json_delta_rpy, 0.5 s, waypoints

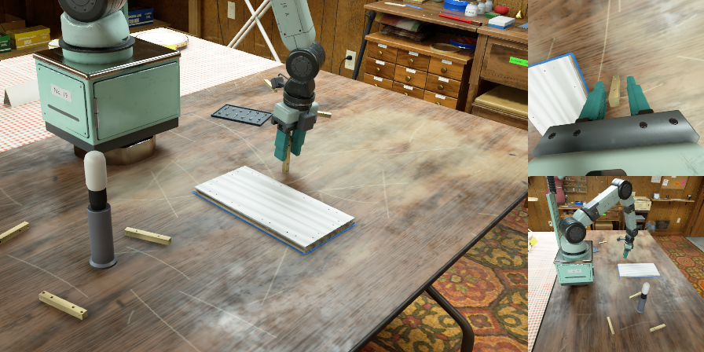R 368 204 53, -15 1 -99, 12 99 -1, 36. Camera 1155 -823 655, -57 68 -46, 75 66 5

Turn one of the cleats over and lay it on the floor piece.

{"arm": {"position": {"x": -12.8, "y": 1.1, "z": -2.2}, "rotation": {"roll": -4.6, "pitch": -33.4, "yaw": 0.7}}}
